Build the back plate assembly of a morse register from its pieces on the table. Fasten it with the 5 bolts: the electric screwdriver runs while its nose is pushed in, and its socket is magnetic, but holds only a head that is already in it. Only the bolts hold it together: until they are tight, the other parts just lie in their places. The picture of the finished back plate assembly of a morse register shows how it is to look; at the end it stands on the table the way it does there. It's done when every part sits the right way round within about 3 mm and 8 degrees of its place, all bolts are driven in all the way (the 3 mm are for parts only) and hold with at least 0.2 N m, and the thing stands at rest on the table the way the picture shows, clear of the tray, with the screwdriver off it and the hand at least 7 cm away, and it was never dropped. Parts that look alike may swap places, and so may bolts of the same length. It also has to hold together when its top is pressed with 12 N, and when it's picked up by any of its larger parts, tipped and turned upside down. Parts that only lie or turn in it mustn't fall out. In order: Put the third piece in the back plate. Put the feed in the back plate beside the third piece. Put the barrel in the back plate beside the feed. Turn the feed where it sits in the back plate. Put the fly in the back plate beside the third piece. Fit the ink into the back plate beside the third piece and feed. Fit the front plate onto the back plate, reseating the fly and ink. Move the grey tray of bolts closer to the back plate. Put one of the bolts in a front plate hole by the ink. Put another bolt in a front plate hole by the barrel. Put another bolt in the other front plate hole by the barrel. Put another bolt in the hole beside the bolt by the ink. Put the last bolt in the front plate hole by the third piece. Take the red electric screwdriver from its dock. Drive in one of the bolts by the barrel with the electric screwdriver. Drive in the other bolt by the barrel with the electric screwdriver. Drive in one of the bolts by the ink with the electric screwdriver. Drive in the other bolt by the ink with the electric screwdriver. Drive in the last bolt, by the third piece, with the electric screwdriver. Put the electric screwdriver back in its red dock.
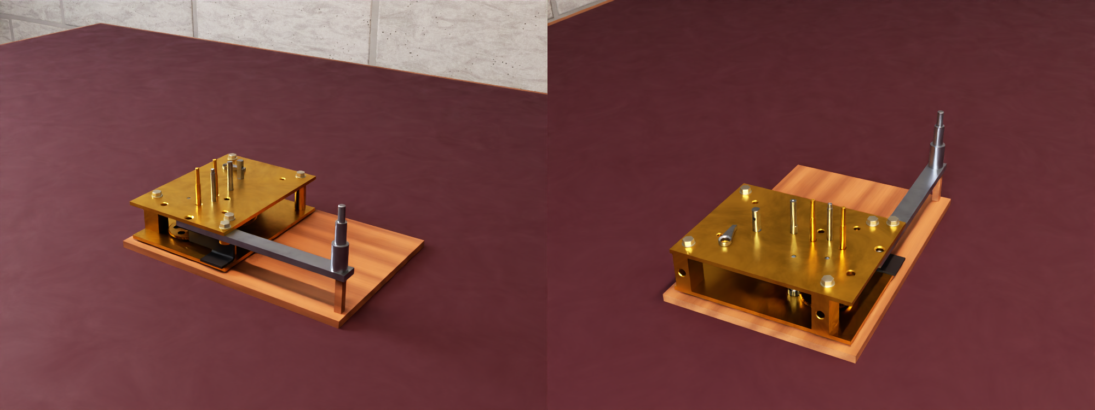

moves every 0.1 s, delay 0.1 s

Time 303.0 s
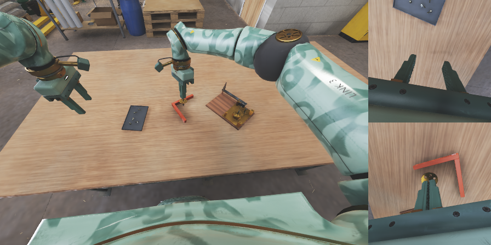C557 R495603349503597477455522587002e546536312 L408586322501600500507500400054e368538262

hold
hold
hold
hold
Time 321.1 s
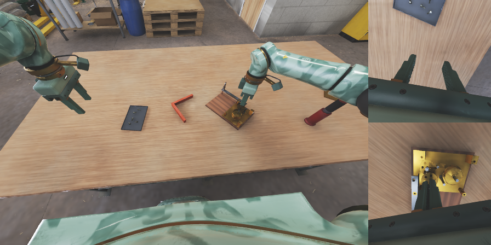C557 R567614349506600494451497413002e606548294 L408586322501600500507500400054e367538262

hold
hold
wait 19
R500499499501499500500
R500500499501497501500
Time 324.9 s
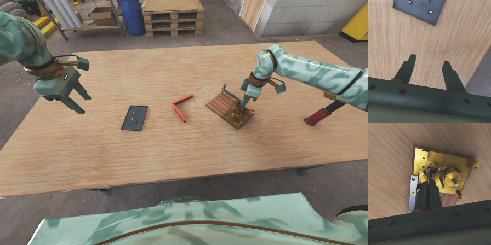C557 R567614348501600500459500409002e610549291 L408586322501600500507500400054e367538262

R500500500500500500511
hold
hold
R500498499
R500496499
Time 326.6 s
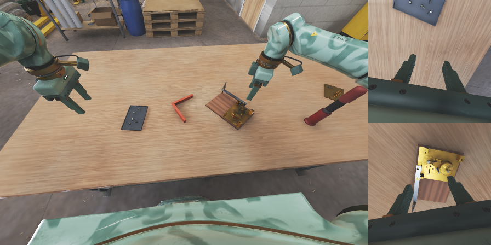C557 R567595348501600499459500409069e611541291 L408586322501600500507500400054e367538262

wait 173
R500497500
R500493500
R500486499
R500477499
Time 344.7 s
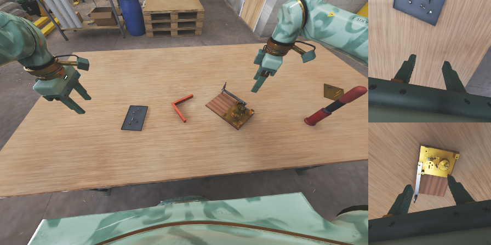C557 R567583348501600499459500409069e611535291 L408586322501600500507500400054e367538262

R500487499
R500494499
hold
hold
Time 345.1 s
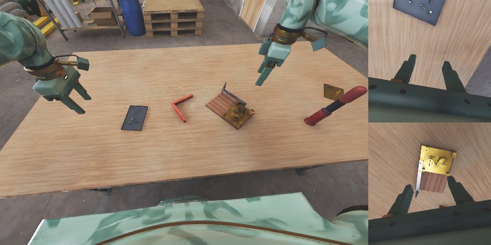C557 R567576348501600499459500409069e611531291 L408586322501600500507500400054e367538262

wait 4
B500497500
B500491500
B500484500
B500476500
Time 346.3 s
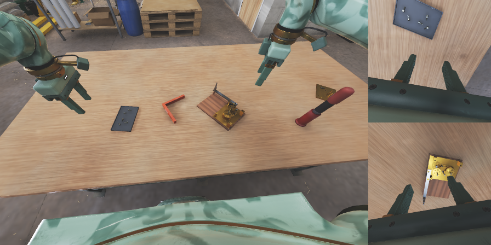C557 R567576348501600499459500409069e611531291 L408586322501600500507500400054e368538262

B500446500
B500442500
B500439500
B499437499
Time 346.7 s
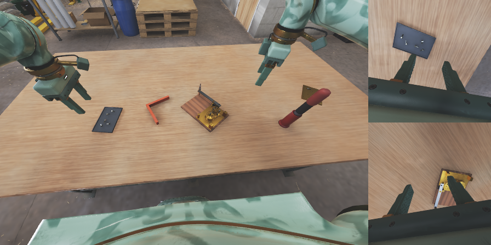C557 R567576348501600499459500409069e611531291 L408586322501600500507500400054e368538262

B499435499
B500433500
B500434500
B499434500
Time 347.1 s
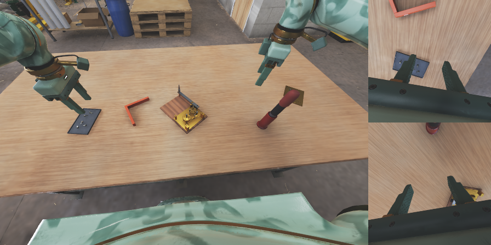C557 R567576348501600499459500409069e610532291 L408585322501600500507500400054e367538263

B499436500
B500438500
B500441500
B500446500
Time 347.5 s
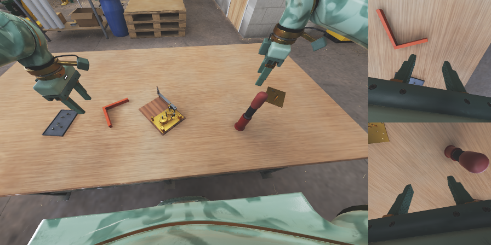C557 R567576348501600499459500409069e610532291 L408586322501600500507500400054e367538263

B500451500
B499456500
B499462500
B500468499
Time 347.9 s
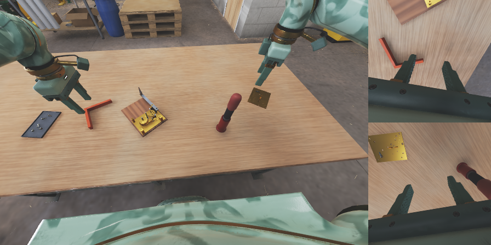C557 R567577348501600499459500409069e610531291 L408586322501600500507500400054e367538262

B500474499
B500482500
B500489500
hold
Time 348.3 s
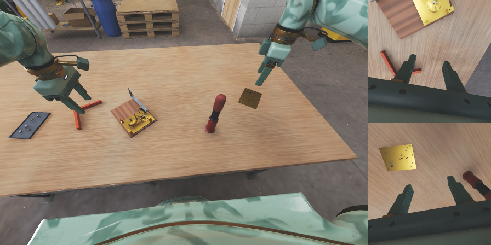C557 R567577348501600499459500409069e610531291 L408585322501600500507500400054e367538262

hold
hold
hold
hold
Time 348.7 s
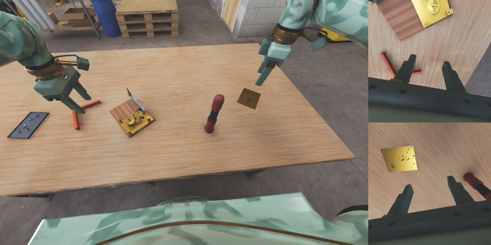C557 R567576348501600499459500409069e611532291 L408586322501600500507500400054e368538262

hold
hold
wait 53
R501501501500500500476
R504505503500501500500
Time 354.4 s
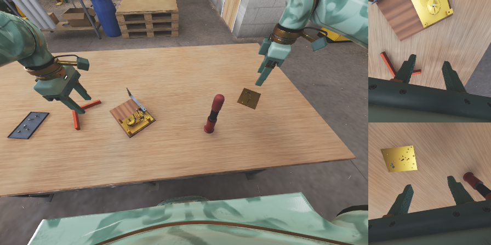C557 R567576348501600499459500409069e611532291 L408586322501600500507500400054e367538262

R508512508500502500500
R514519514500503500500
R518525519501504500500
R522532523501505500500
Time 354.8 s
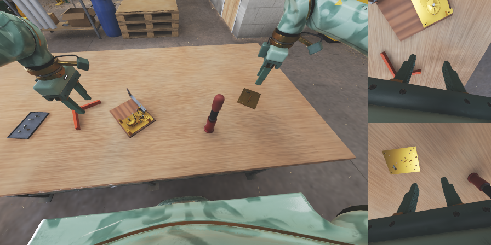C557 R570581352501600499457499410045e610534292 L408586322501600500507500400054e367538262

R524536524501505501500
R524537523501505501500
R520534519501505500500
R515531514
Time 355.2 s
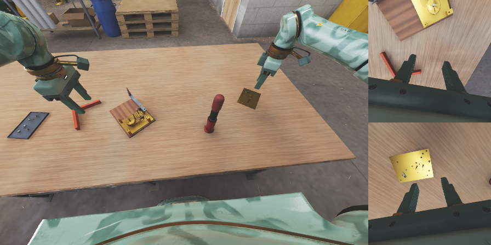C557 R580596362500600499451499413045e607541294 L408586322501600500507500400054e367538262

R509524509501502500500
R505516504
R502509501
hold
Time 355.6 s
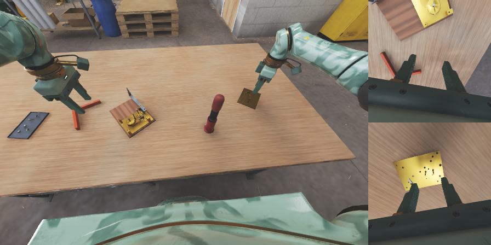C557 R585607366500600499448499415045e604546296 L408586322501600500507500400054e367538262

R500500500
hold
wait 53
R500500500
R499505500
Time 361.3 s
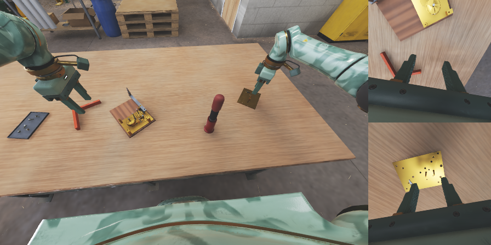C557 R585608366500600500448500415045e604546296 L408586322501600500507500400054e367538262

R499511499
R500519499
R500525500
R500527500
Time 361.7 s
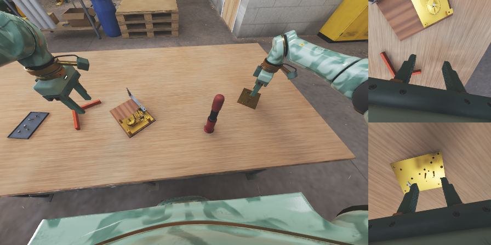C557 R585613366500600500448500415045e604549296 L408586322501600500507500400054e367538262

R499526500
R500520499
R500514499
R500509499
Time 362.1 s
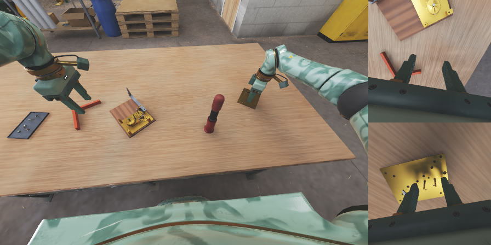C557 R584623366500600500448500415045e601554297 L408586322501600500507500400054e367538262

R500506500
hold
hold
R500499499501500500460
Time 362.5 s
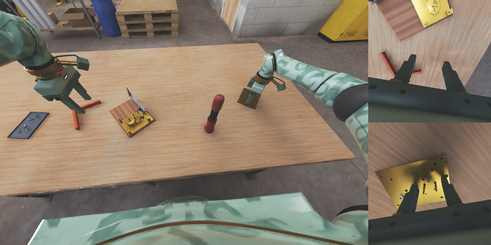C557 R584626366500600500448500415045e600555297 L408586322501600500507500400054e367538262

R500500499501500500460
R500500500500500500469
hold
hold
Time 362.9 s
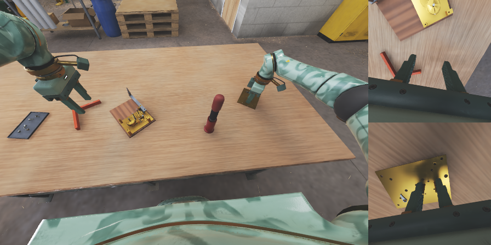C557 R584626366500600501448500415025e601555297 L408586322501600500507500400054e367538263

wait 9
R500499500
R500494500
R500487500
R500474500
R500460499
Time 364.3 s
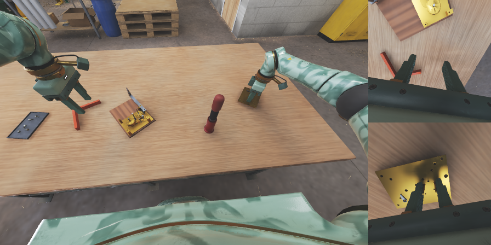C557 R584623366500600500448500415025e601554296 L408586322501600500507500400054e367538262

R501449499
R501445499
R500447500
R499452500
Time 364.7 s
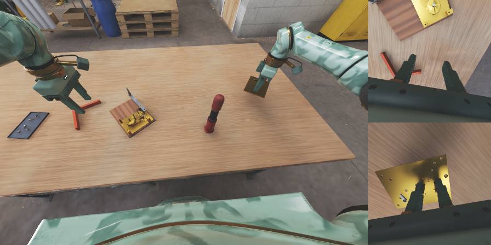C557 R585603366500600500448500415025e605545296 L408586322501600500507500400054e367538262

R500463500
R500475499
R500487499
R500494500
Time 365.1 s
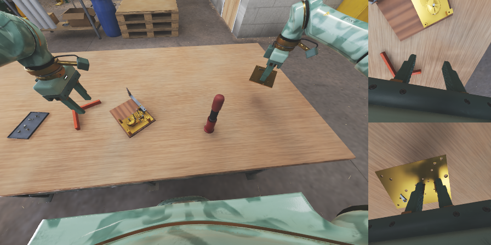C557 R584589366500600500448500415025e605537296 L408586322501600500507500400054e367538262

hold
hold
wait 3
B498504500
B495513500
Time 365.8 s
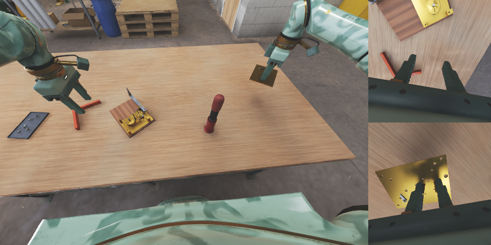C557 R584589366500600500448500415025e605537296 L408586322501600500507500400054e367538262

R498497498501500499500 B492522500
B489531500
R499498499 B487538500
R500498499 B485544500
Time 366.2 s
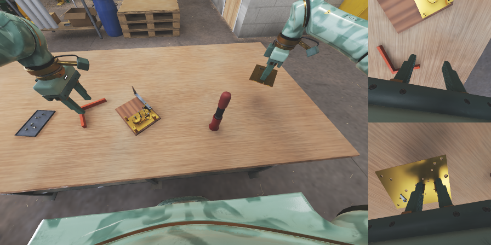C557 R584589366500600501448501415025e605537296 L408586322501600500507500400054e367538262

B483548500
B482550500
B482549500
B483547500
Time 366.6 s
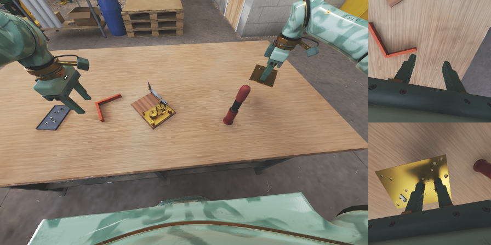C557 R584589366500600501448501415025e605537296 L408586322501600500507500400054e368538262

B484543500
B487536500
B490528500
B493519500
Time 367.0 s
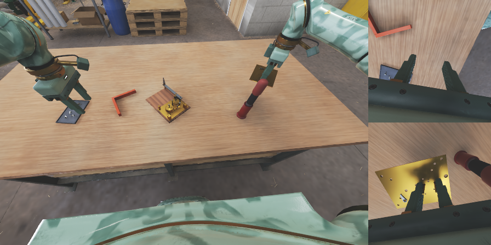C557 R585589366500600501448501415025e606537296 L408586322501600500507500400054e368538263

hold
hold
hold
hold
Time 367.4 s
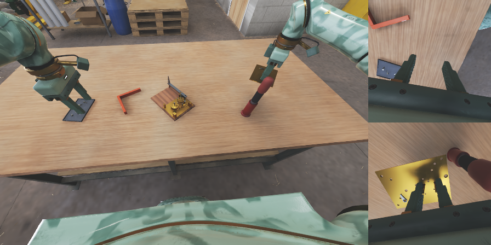C557 R584589366500600501448501415025e605537296 L408586322501600500507500400054e368538262

hold
hold
hold
hold
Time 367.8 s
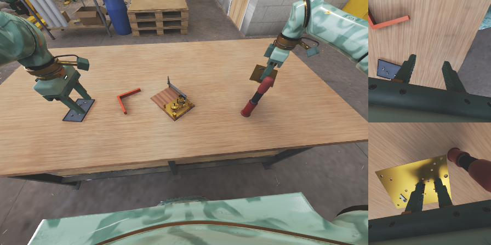C557 R584589366500600501448501415025e605537296 L408586322501600500507500400054e368538262

hold
hold
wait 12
R497498499500498500500
R492499499500494500500
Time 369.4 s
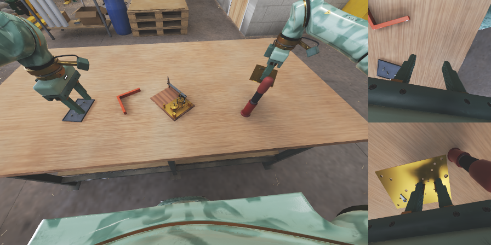C557 R584589366500600500448501415025e605537296 L408586322501600500507500400054e367538262

R482500500501487500500
R470501501501479499500
R460502501500472499500
R452503500500466500500
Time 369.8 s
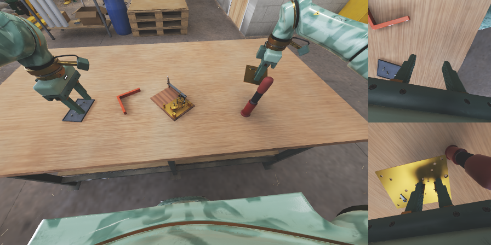C557 R575590367501600501470501405025e603537298 L408586322501600500507500400054e367538262

R449504500500463500500
R447504501500462500500
R447504502501462500500
R446504501501462500500
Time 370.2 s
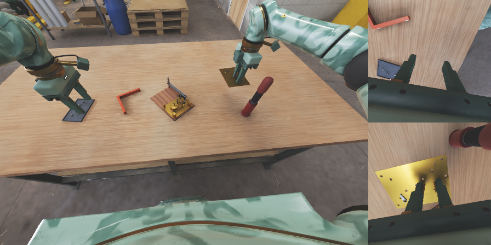C557 R553592367500600500524500403025e593537304 L408586322501600500507500400054e367538262

R447503499501462500500
R449502496500463500500
R450502491500464500500
R452503485501465500500
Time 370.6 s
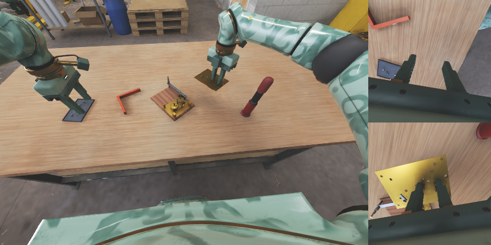C557 R530595366501600500572499431025e578537310 L408586322501600500507500400054e368538262

R453503479501465501500
R454503475500465501500
R454503473500465500500
R454502471500466500500
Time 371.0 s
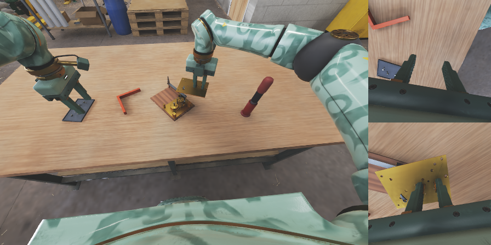C557 R510597357501600501597500477025e568537312 L408586322501600500507500400054e367538262

R454502470500466500500
R455503471499466501500
R454505471499466501500
R455505472500467501500
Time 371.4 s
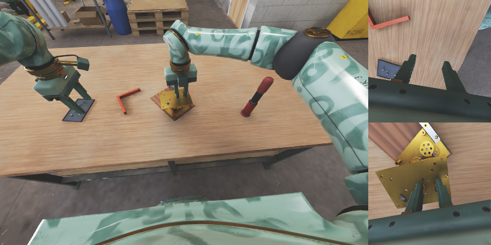C557 R490599345501600500596499528025e557536313 L408586322501600500507500400054e368538262

R461506475500471501500
R470507480500477500500
R479508486500484500500
R488507493500491501500
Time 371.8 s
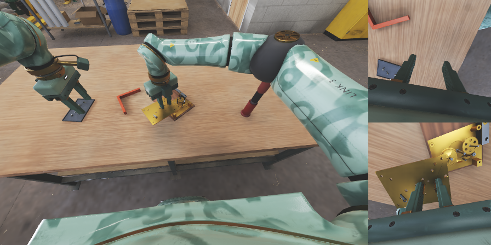C557 R475602335501600500578499563025e544537312 L408586322501600500507500400054e368538262

R496505497500496501500
hold
hold
hold
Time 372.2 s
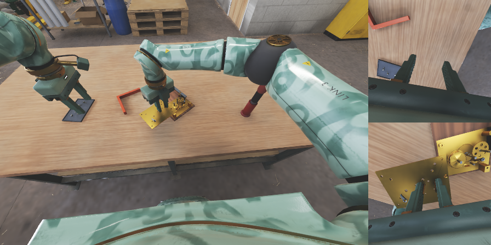C557 R473604334500600501574499568025e541538312 L408586322501600500507500400054e368538262

hold
R500499499499500501500
hold
hold
R500498500
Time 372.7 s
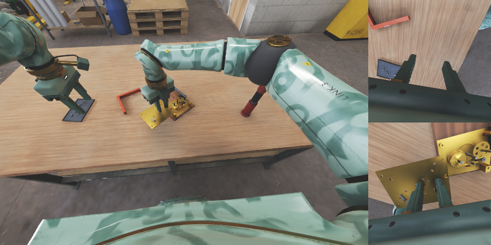C557 R473605334500600500574500568025e541539312 L408586322501600500507500400054e368538262

hold
hold
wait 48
R501498501
R504498504
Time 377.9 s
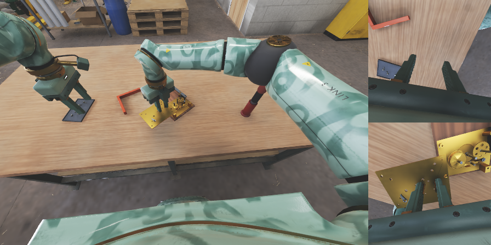C557 R473605334500600500574500568025e541539312 L408586322501600500507500400054e368538262

R509499510
R514499517
R519499523
R523499528
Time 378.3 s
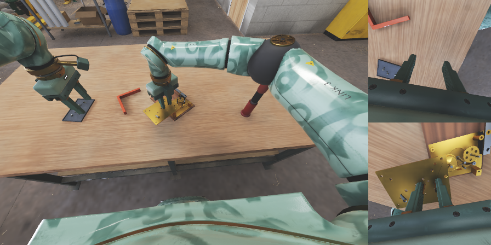C557 R477605340500600500574501568025e543539312 L408586322501600500507500400054e368538262

R525499531
R525499532500500500500
R523500529
R518500523
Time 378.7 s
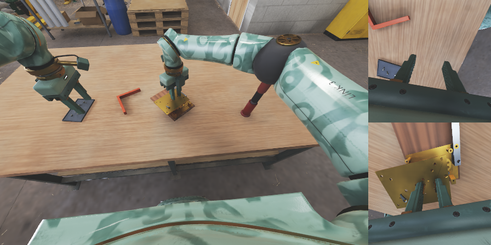C557 R488605353500600499574501568025e546539312 L408586322501600500507500400054e368538262

R513501516
R507501510
R503502505
R500502502
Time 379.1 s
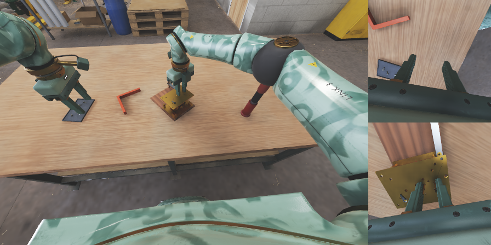C557 R492606360500600499574501568025e546540312 L408586322501600500507500400054e367538262

R500502500
hold
R500499499
hold
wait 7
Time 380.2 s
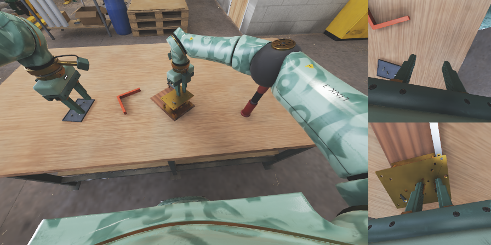C557 R493608360500600500574500568025e545540312 L408586322501600500507500400054e368538262

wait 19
R500499499
R500500499
R500501499
R500501500
hold
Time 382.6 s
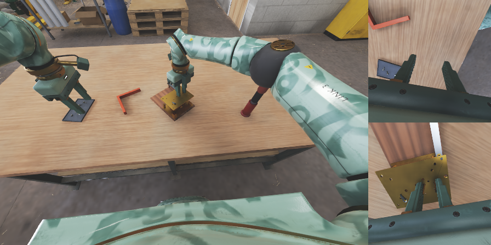C557 R493608360500600500574500568025e545541312 L408586322501600500507500400054e368538262

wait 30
R500499499
R500501498
hold
hold
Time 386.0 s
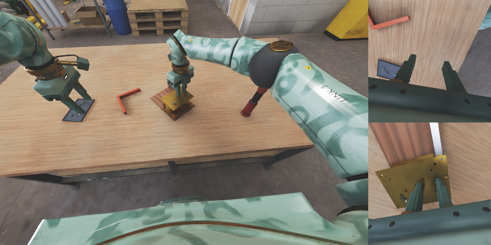C557 R492609360500600500574500568025e545541312 L408586322501600500507500400054e368538262

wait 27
R501498499
R502498498
R502498498
hold
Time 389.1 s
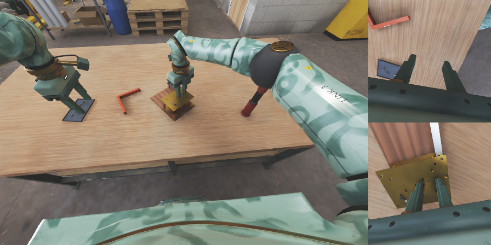C557 R493609360500600500574500568025e546541312 L408586322501600500507500400054e368538262

hold
hold
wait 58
R501499499
hold
